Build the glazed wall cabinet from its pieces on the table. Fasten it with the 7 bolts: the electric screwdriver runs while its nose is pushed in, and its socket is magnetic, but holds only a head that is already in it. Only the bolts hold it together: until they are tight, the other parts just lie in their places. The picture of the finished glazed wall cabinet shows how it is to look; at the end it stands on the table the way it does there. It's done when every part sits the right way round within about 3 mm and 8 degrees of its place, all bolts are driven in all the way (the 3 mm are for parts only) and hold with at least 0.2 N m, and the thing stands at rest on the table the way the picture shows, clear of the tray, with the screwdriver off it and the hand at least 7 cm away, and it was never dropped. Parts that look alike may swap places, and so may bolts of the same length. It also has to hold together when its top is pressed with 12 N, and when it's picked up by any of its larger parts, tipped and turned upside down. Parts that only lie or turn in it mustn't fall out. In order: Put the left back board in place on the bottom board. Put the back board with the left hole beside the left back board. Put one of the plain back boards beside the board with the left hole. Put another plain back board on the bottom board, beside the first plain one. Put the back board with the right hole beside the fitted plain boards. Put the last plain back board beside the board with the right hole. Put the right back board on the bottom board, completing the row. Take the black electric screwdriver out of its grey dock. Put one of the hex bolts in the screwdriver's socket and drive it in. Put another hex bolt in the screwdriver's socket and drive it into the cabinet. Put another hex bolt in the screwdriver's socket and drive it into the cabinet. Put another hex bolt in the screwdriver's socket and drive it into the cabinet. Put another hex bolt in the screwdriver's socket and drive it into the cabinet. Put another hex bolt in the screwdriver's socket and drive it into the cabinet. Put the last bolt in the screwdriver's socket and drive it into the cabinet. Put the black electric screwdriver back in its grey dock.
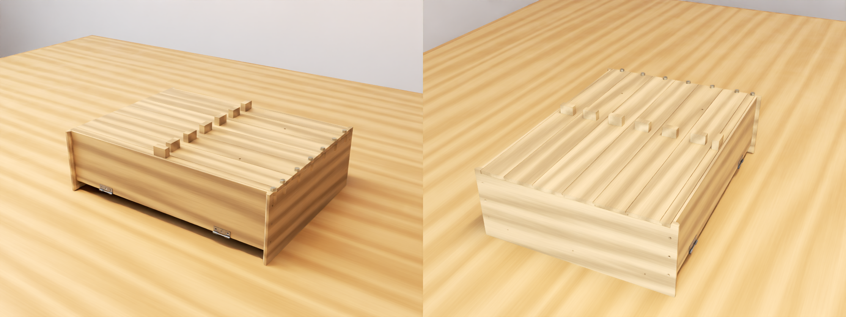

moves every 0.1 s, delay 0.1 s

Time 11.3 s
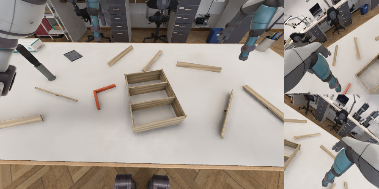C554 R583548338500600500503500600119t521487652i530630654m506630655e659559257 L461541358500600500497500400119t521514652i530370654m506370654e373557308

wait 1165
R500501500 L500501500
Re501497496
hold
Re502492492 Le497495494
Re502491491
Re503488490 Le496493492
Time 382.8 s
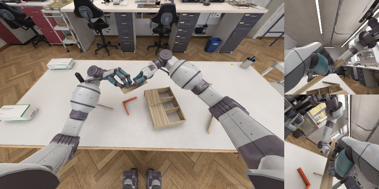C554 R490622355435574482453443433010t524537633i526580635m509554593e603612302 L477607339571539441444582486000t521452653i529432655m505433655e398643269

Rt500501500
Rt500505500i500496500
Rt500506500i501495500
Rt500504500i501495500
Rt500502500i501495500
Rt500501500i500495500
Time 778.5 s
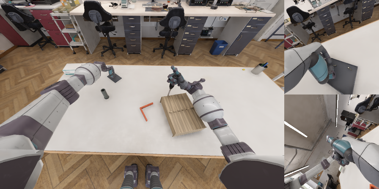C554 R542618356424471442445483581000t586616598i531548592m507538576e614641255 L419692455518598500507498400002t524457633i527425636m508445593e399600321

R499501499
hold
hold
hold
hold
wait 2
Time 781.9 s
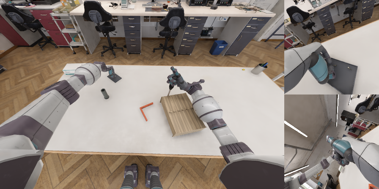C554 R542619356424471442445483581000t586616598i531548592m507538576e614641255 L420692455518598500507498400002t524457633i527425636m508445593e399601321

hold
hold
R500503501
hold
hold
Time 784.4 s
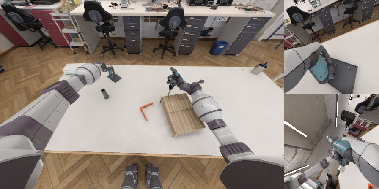C554 R542620356424471442445483581000t586616598i531548592m507538576e614641255 L419692455518598500507498400002t524457633i527425636m508445593e399600321

hold
hold
hold
hold
R500504501
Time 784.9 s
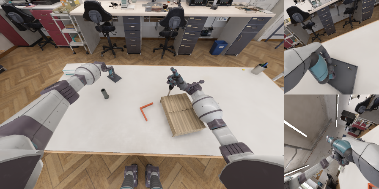C554 R542620356424472442445482581000t586616598i531548592m507538576e614641255 L420692455518598500507498400002t524457633i527425636m508445593e399600322

hold
hold
hold
hold
hold
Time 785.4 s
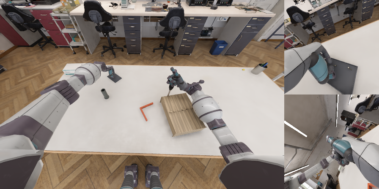C554 R542620356424471442445483581000t586616598i531548592m507538576e613641255 L420692455518598500507498400002t524457633i527425636m508445593e399600322

R500504501i500500495
hold
hold
hold
hold
Re406548494
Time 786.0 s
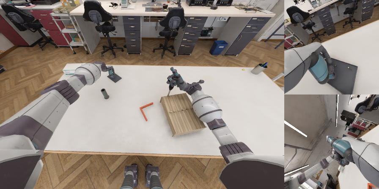C554 R542620356424472442445483581000t586616598i531548592m507538576e613641255 L420692455518598500507498400002t524457633i527425636m508445593e399600322

hold
R498506499498500501500
R497503495502500498500
R493502490507500495500
R489507482511500493500i501500495
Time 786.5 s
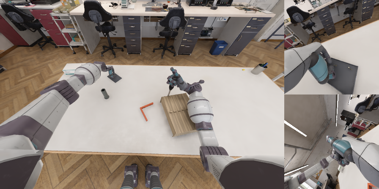C554 R541620355423475441444482581000t586616598i531547592m507537576e592653253 L420692455518598500507498400002t524457633i527425636m508445593e399600321

R483513475514500491500
R480517471516500490500
R480519471517500489500
R483521473517500489500
R487519478514500490500
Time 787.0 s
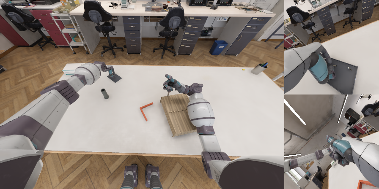C554 R532628342421504439440472575000t586616598i531547592m507537576e593654245 L420692455518598500507498400002t524457633i527425636m508445593e399600321

R493510488508499494500
R498500496
R500492501
R500492500
R500494499
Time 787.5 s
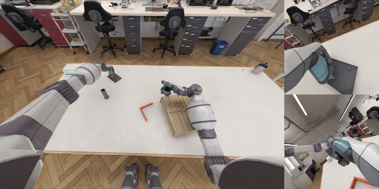C554 R529630338422515439438469572000t586616598i531547592m507537576e594654243 L419692455518598500507498400002t524457633i527425636m508445593e398600321

R500498499
hold
hold
hold
hold
hold
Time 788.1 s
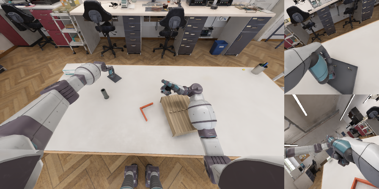C554 R529630338422515439438469572000t586616598i531547592m507537576e594654243 L419692455518598500507498400002t524457633i527425636m508445593e399600321

hold
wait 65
L501500500500504500500
L504500501500509500500
L506502502500509500500
L506504501500505500500
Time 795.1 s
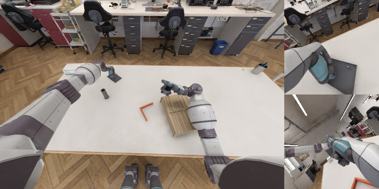C554 R529630338422515439438469572000t586616598i531547592m507537576e594654243 L421692455518598498498498400002t524457633i527425636m508445593e402600323

L504506500
L501506499
L501506500
L500506500
L500504500
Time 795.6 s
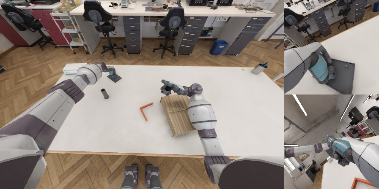C554 R529630338422515439438469572000t586616598i531547592m507537576e594654243 L422695455518598498497498400001t524457633i527426635m508445593e405601324

L500504500
hold
hold
Lt500501500
hold
hold
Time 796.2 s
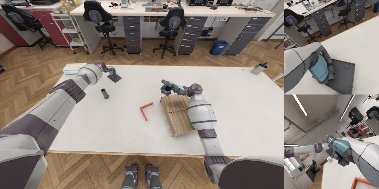C554 R529630338422515439438469572000t586616598i531547592m507537576e594654244 L422695455518598499497499400002t524458633i527426635m508445593e405601324

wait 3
Lt500496500i500503500
Lt500495500i501504500
hold
Lt500496500i501504500
L500501499t500497500i500504501
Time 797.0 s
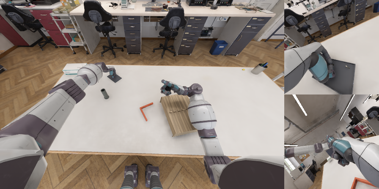C554 R529630338422515439438469572000t586616598i531547592m507537576e594654243 L422695455518598499497499400000t524453633i528430635m508445593e406601324

Lt500497500i500504501
Lt500497500i500503500
L500503500t500499499m500500499
Lt501497498i501504498m500501496
Lt501497498
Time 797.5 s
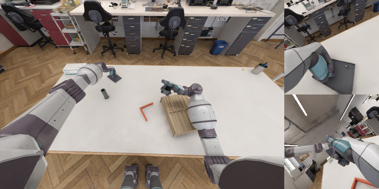C554 R529630338422515439438469572000t586616598i531547592m507537576e594654243 L422695455518598498497499400000t524450633i528434635m508445592e406601324

Lm500500496
L500503499t500497499m500500496
Lm501500496
Lm501500496
Lm500500496
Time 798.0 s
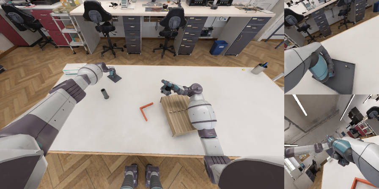C554 R529630338422515439438469572000t586616598i531547592m507537576e594654243 L422695455518598498497499400000t525450633i528434635m509446585e406601324

Lm500500496
Lm500500496
hold
Lm500499497
hold
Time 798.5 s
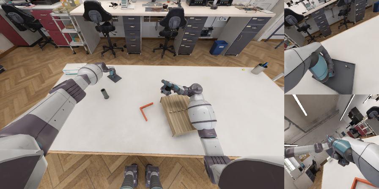C554 R529630338422515439438469572000t586616598i531547592m507537576e594654243 L422695455518598498497499400000t525450633i528434635m509445579e406601324

Lm500499499
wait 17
L500501499
L500499499
L500495499
L500490499
L502485497499501499500e486492497
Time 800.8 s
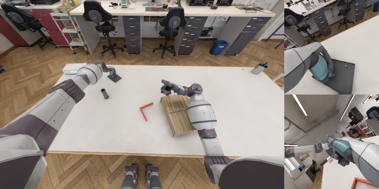C554 R529630337422515439438469572000t586616598i531547592m507537576e594654243 L422694455517598498497498400000t524450633i528434635m509444579e403601323

L506483494498502497500
L512482489497503494500
L521483482496504490500
L527483476494505486500
L533481473493506483500
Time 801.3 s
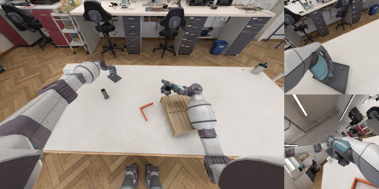C554 R529630338422515439438469572000t586616598i531547592m507537576e594654243 L428686450526596493492495400000t524450633i528434635m509444579e393600319

L536482470492507481500
L539483469492507480500
L539482470492507480500t501496498e493510489
L540482470492507480500
R500498500 L540482469492508480500
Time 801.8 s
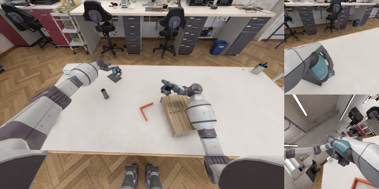C554 R529630338422515439438469572000t586616598i531547592m507537576e594654243 L448676434552582477479487403000t524450633i528434635m509444579e388605313

R500495500 L541482467492508480500
R499489501 L541482467492507480500
R499483502500499500500 L541482468492507480500
R497475505498498501500 L541483468491508480500e509515493
R495468508495496502500 L541483469491508480500
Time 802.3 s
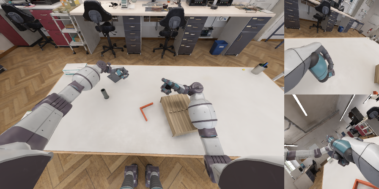C554 R529625338423514438437469571000t586616598i531547592m507537576e594654246 L468665417571559461462484409000t524450633i528434635m509444579e390613307

R492459512492494503500 L540484470492507481500
R491453514490493504500 L541485471492507481500
R489450516489492505500 L542483471492507480500i500502499
R489449516488491506500 L544482471492508480500
R490448517488491506500 L543484469492508480500e523521492
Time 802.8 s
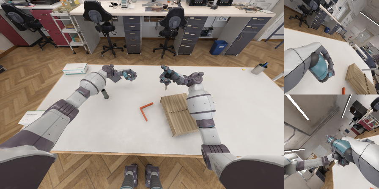C554 R525602345430498429431476568000t586616598i531547592m507537576e592650262 L489656402579528445447487416000t525450633i528434635m509444579e397623303

R490449516488491506500 L543484468492507481500
R491452515489492505500 L542485466492507481500
R491459513490493504500 L543484466492507481500
R493468510492495503500 L544483467492507481500
R495477507494497503500 L544483468492508481500e533521489
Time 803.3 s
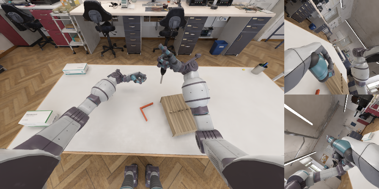C554 R521578352442477422423482562000t586616598i531547592m507537576e588645277 L510646385575495434434495425000t525450633i528434635m509444579e410634297

R497488504 L541483470493507482500
R499494501 L538483471494506484500
L531485475495504488500
L524487480496503492500
L514491487
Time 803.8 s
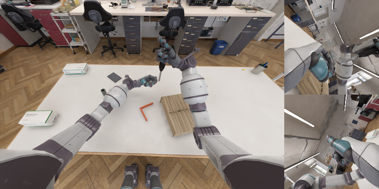C554 R520573353444472422423483561000t586616598i531547592m507537575e586644278 L527636370564470429427506432000t525450633i528434635m509444579e422642291

L509494492499501498500
L503498496
L502499498
hold
L500500500
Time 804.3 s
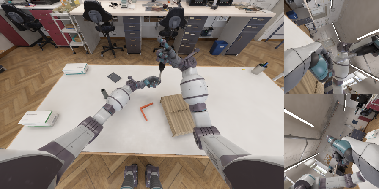C554 R520573353444472422423483561000t586616598i531547592m507537575e587644278 L531634367562468429426507433000t525450633i528434635m509444579e424643290

hold
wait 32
L499498500499496500500e494502493
L499497499497491499500
L499496498496487498500
L500496497495484498500
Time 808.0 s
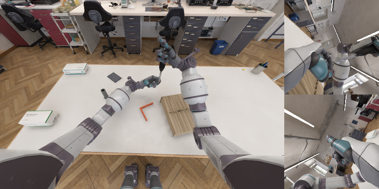C554 R520574354444472422423483561000t586616598i531547592m507537575e587644278 L531634368567466434431505427000t525450633i528435635m509444579e421646284

L499495498495484498500
R500499500501499500500 L499495499495486498500
L500495500496491498500e496507482
L500496500i500501500
L501497500
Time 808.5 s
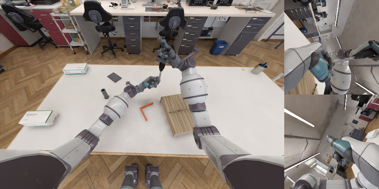C554 R520574354445472421423482561000t586616598i531547592m507537575e586644279 L531631368578460452449501414000t525450633i528435635m509444579e418651273

L502498500
L502498499t500496498i500502500
R500499499 L502498499
L502499499
L502499499
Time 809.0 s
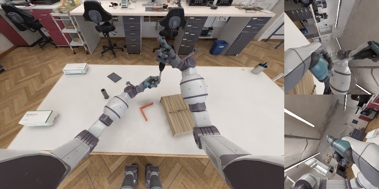C554 R520574354445472422423483561000t586616598i531547592m507537575e586644278 L532630368578459453449501414000t524450633i528435635m509444579e419651273

L500499500502499505500t501495497
L498498500504499511500
L496497501506499515500
L496498500506500515500
L497498501506499515500
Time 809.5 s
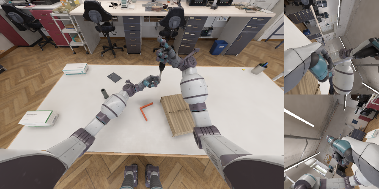C554 R520574354445472422423483561000t586616598i531547592m507537575e587644278 L532630368583473452450499414000t524450633i528435635m509444579e409646278

L497497500506499515500
L498497500505500512500
L498498500503500508500
L500501501502500504500
L500502501502500503500e494494505
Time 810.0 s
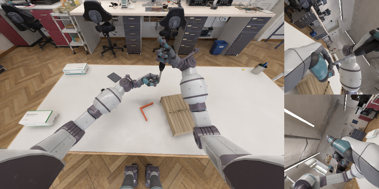C554 R520574354445472422422483561000t586616598i531547592m507537575e587644278 L531630368587494451451496413000t524450633i528434635m509444579e399639283

L500504501
L499506500
L500509499
L500509499
L500506500
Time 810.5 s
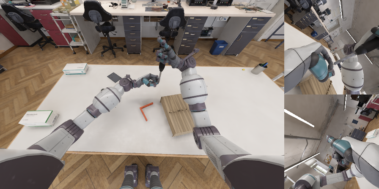C554 R520574354445471422423482561000t586616598i531547592m507537575e586644278 L531633368587496451451496413000t525450633i528435635m509444579e399639283

L500503500t500496498i501504498
hold
hold
hold
hold
hold
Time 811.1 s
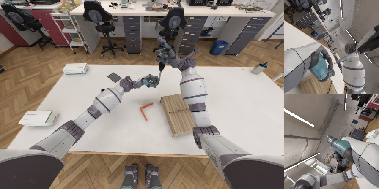C554 R520574354445472421422482561000t586616598i531547592m507537575e586644278 L531634368587496451451496413000t524449633i528436635m509444579e400640283

hold
hold
hold
hold
hold
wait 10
